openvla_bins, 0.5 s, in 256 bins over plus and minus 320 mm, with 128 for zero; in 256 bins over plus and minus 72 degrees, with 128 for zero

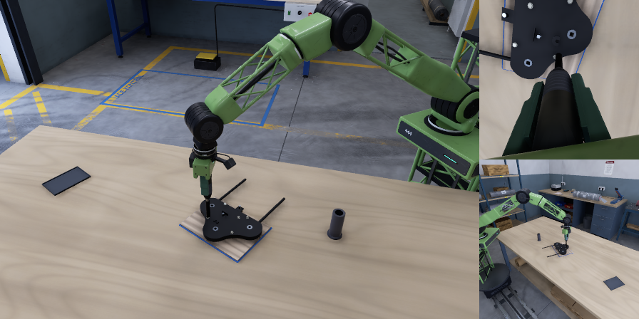R -102 96 1179, -2 81 58, -15 58 -80, 30. Base. Camera 923, 0 -81 -59

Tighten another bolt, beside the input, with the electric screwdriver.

122 127 132 128 128 128 37 128 128 128
